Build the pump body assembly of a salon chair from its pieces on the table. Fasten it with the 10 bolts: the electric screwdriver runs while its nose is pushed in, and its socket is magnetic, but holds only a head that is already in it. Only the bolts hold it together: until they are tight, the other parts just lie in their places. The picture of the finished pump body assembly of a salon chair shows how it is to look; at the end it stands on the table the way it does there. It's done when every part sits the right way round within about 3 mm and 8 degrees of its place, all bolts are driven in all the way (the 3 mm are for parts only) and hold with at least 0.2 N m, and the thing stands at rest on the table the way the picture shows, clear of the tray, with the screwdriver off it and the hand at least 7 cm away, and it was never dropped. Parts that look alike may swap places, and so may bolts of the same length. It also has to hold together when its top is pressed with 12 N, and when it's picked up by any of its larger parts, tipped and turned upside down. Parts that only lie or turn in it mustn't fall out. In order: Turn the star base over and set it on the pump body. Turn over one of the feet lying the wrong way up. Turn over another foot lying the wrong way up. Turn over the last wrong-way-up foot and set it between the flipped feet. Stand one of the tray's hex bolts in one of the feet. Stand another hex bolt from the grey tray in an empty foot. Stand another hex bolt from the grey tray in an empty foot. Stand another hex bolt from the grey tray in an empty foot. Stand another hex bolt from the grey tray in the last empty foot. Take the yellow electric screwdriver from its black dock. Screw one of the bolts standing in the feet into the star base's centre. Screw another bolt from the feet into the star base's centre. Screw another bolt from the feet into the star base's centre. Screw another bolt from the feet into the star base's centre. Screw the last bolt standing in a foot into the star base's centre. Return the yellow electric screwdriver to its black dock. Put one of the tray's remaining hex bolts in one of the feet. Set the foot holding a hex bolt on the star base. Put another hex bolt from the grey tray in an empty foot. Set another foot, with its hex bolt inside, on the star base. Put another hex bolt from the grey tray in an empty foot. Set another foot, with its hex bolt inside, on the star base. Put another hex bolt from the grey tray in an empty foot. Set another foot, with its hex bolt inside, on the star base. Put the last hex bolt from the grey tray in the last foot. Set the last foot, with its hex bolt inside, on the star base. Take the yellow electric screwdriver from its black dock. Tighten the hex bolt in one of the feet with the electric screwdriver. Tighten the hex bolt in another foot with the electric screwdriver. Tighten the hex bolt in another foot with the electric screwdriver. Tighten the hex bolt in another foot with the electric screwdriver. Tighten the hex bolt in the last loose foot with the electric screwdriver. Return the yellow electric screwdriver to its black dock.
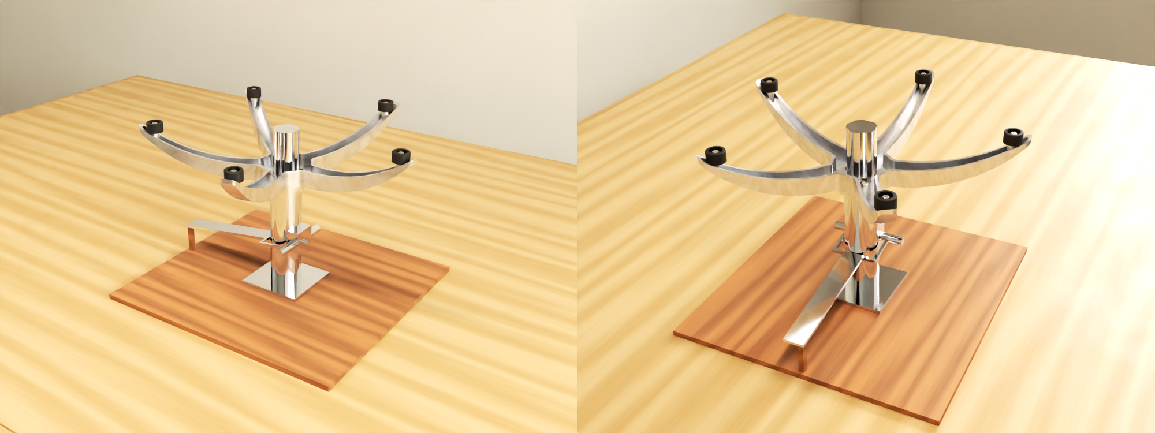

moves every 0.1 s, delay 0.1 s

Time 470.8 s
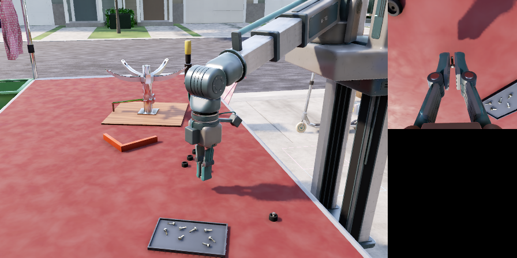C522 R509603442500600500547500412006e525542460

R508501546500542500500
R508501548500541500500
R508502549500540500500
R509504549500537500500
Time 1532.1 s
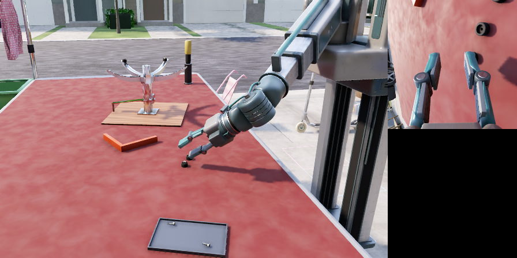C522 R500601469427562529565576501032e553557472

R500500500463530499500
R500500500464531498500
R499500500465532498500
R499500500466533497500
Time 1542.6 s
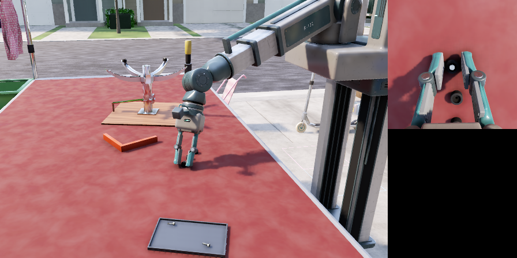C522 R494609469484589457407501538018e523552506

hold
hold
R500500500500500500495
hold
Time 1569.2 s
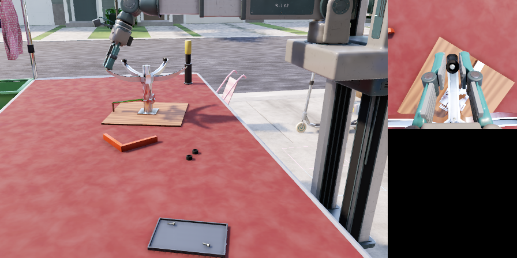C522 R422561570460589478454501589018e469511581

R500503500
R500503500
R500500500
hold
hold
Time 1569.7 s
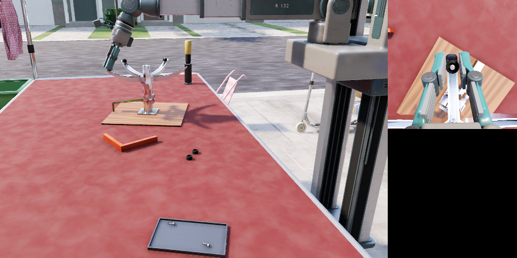C522 R423561570460589478454501589018e470512581

hold
hold
hold
hold
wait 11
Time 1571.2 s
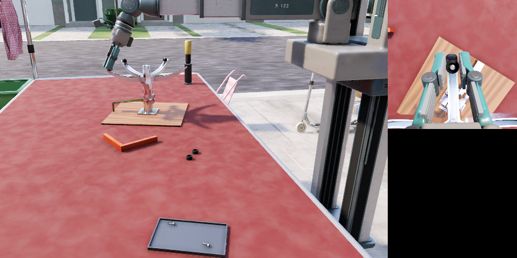C522 R423561570460589478454501589018e470512581

hold
hold
hold
hold
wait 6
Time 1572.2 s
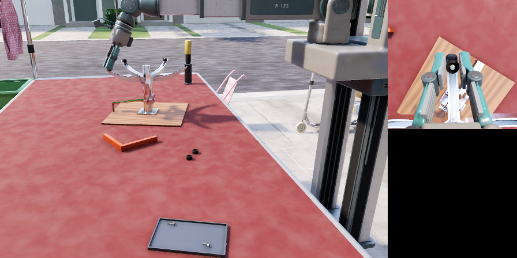C522 R423561570460589478454501589018e470512581

hold
hold
hold
hold
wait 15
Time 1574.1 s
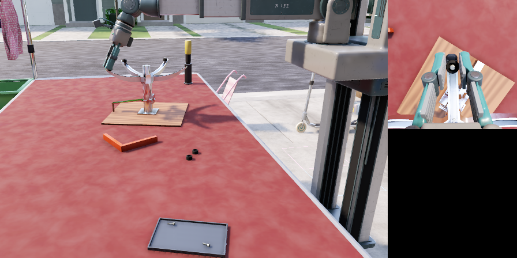C522 R423561570460589478454501589018e470512581

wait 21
R499500499
hold
hold
hold
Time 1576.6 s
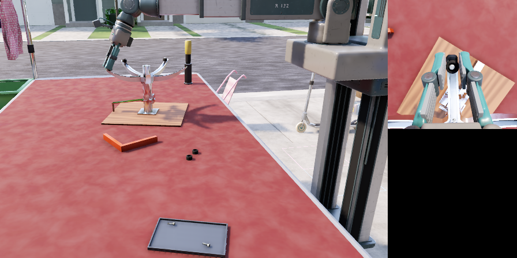C522 R422561570460589478454501589018e469511580

hold
hold
hold
hold
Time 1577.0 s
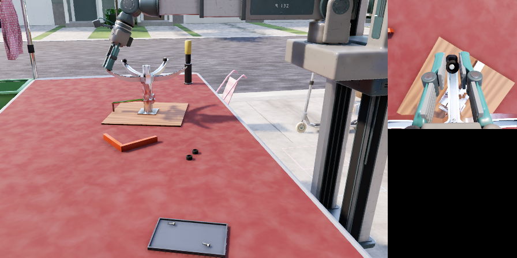C522 R422561570460589478454501589018e469511580

hold
hold
hold
hold
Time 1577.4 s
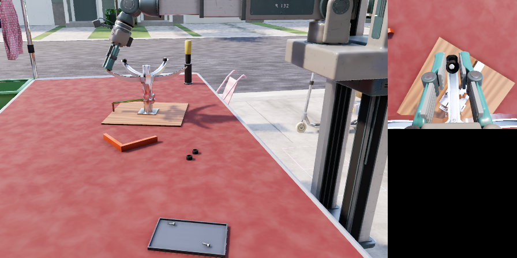C522 R422561570460589478454501589018e469511580

hold
hold
hold
hold
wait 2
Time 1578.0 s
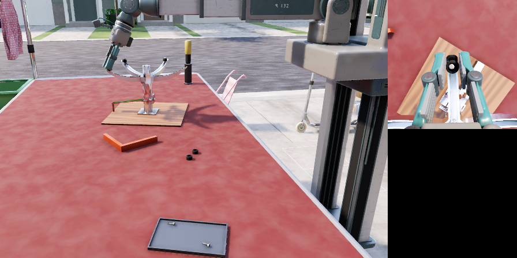C522 R422561570460589478454501589018e469511580

hold
hold
hold
hold
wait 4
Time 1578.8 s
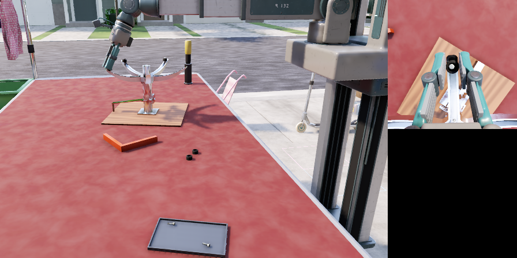C522 R422561570460589478454501589018e469511580

hold
hold
hold
hold
hold
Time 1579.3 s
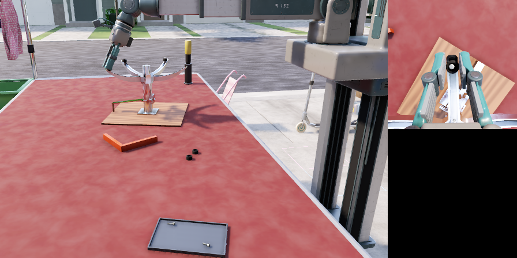C522 R422561570460589478454501589018e469511580

hold
hold
hold
hold
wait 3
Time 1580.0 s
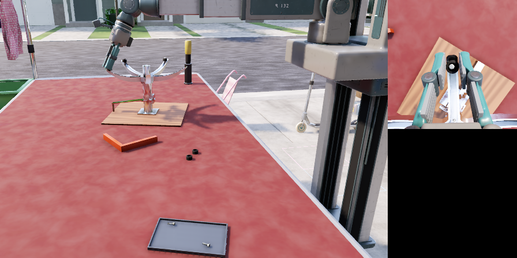C522 R422561570460589478454501589018e469511580

hold
hold
hold
hold
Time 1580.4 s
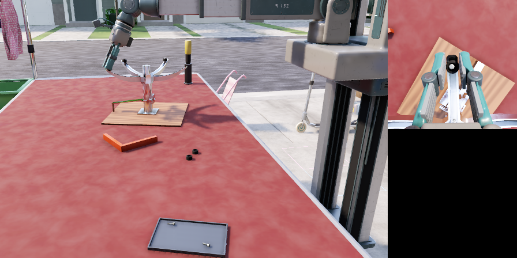C522 R422561570460589478454501589018e469511580

hold
hold
hold
hold
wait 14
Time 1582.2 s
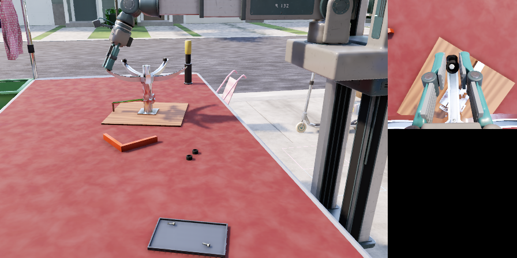C522 R422561570460589478454501589018e469511580

hold
hold
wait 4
R500500500500500500514
R500500500500500500508
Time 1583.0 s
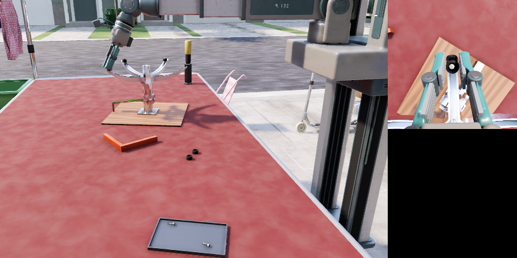C522 R422561570460589478454501589018e469511580

hold
hold
hold
R501498500
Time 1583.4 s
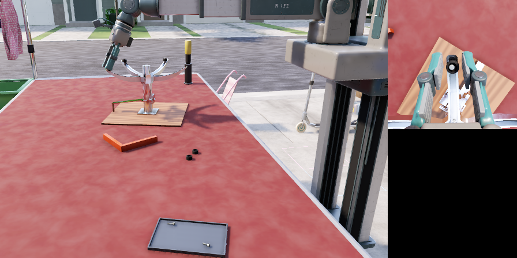C522 R422561570460589478454501589026e469511580

R502495500
R502490500
R503485500
R502486500
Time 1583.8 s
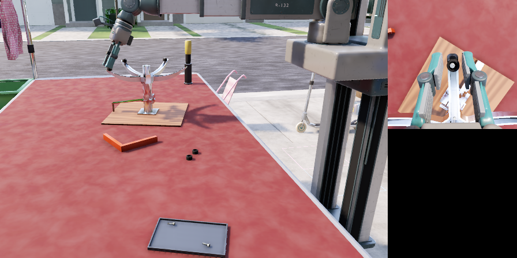C522 R423559570460589478454501589026e470510580

hold
hold
R500498500
hold
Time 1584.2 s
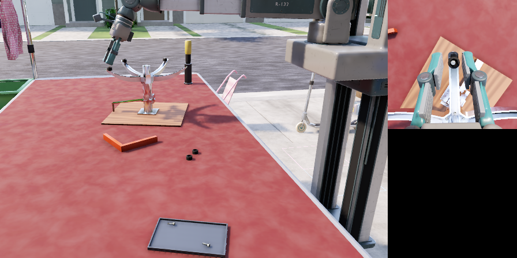C522 R423556570460589478454501589026e470507580

hold
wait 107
R501498499
R503492494501499500500
R507488485502496501540
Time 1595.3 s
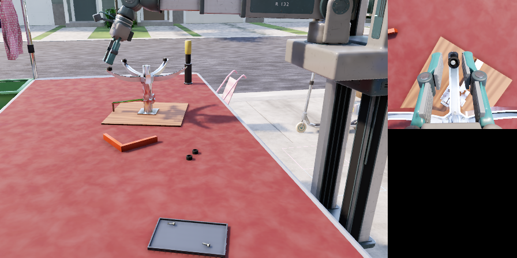C522 R423556570460589478454501589026e470507580

R514489470505491501540
R520496456507485502540
R525504447510480502540
R526510442512475503540
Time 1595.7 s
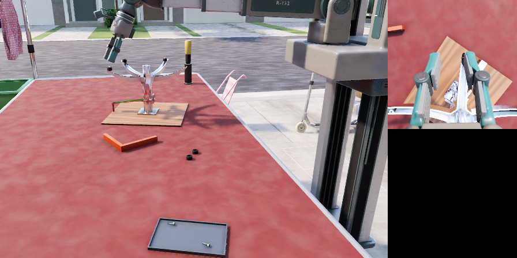C522 R428553561461589479445496583046e475504570

R527512441513472503540
R526513442513469503529
R525512443514468503500
R524512444514466503500
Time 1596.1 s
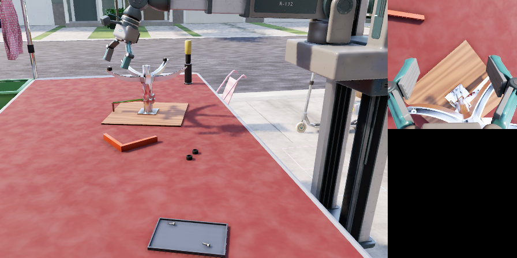C522 R436556542464591480423483561096e482507554

R523512446515465503500
R524512448515463503500
R524512449514462503500
R525511450514462503500
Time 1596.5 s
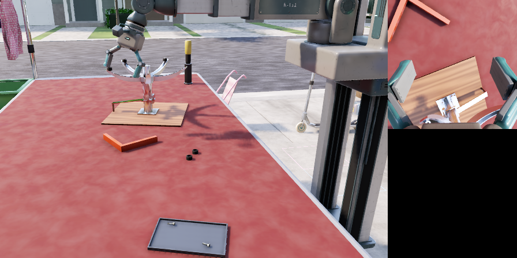C522 R443560527467593482408473529096e486509542

R524511451514462503500
R524511451514461502500
R523511452514460502500
R522511452513460501500
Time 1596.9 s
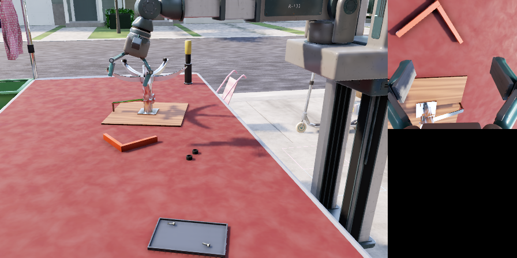C522 R452564509472595484407469479096e492512524

R522511454513460501500
R523511454512460501500
R524511454512459501500
R524510453512459501500
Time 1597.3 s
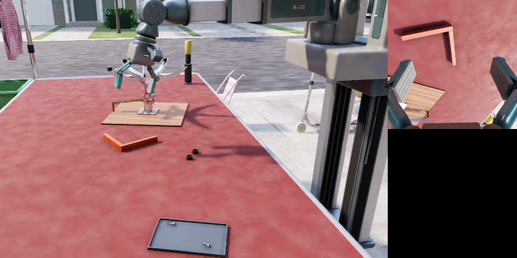C522 R458567496476596486424473442096e495513514

R523510453511458500500
R522510452511458500500
R521511452510458500500
R522511452510459500500
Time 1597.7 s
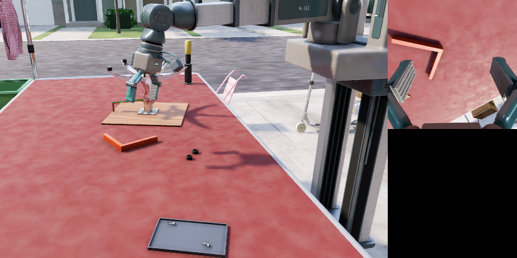C522 R467571479481598489464483408096e499516496

R522511451509459499500
R522510451509459499500
R521510451508459498500
R522510451508459498500
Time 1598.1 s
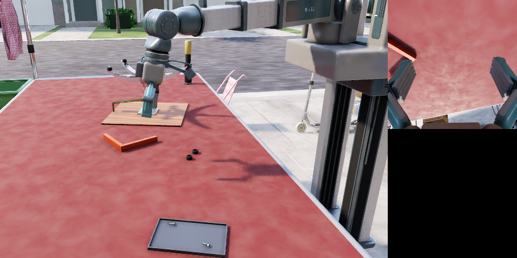C522 R473574466485599492502492400096e502518485

R522510450507459498500
R523511450506460497500
R523512449506460497500
R523512448505461497500
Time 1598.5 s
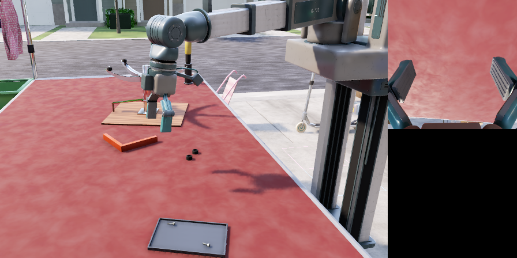C522 R482577448490599495550501414096e505521466

R525513446505462497500
R526513444504463497500
R526514443503465497500
R526514443503467497500
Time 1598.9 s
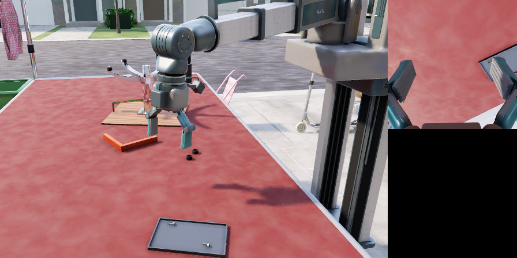C522 R488581434494600498578503438096e508524453

R525513444502471497500
R524513448502475497500
R522512453501480497500
R519512460501484498500
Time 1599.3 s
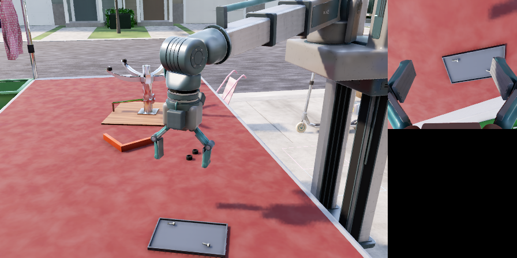C522 R497585416498600499595502468096e513528436

R514512470500489499500
R510511480500493499500
hold
R502504495
